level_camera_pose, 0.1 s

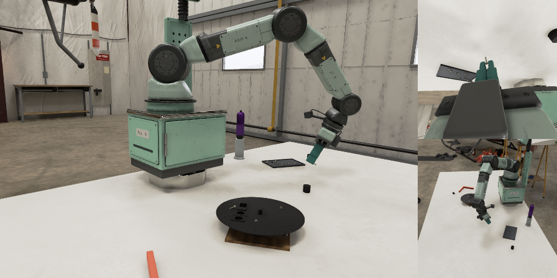R 367 264 1035, -38 91 16, -40 0 -92, 6. Camera 1091, 0 19 98, 100 -2 0
R592566509462591516460500408006

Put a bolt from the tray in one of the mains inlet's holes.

R590565496451586514471499404000
